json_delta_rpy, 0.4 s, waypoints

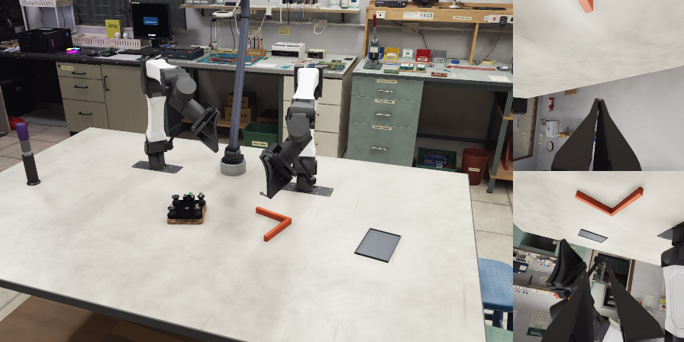R 353 88 238, -1 79 -61, -89 -29 -36, 24. L 431 292 157, 62 -46 -64, 70 70 17, 4. Camera 1578 656 777, -86 -30 -41, -33 94 -1

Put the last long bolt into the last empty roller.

{"right": {"position": {"x": 0.0, "y": 0.0, "z": 0.1}}, "left": {"position": {"x": -46.2, "y": -99.0, "z": 29.9}, "rotation": {"roll": -1.9, "pitch": -11.2, "yaw": -18.7}, "grip": 0.00}}
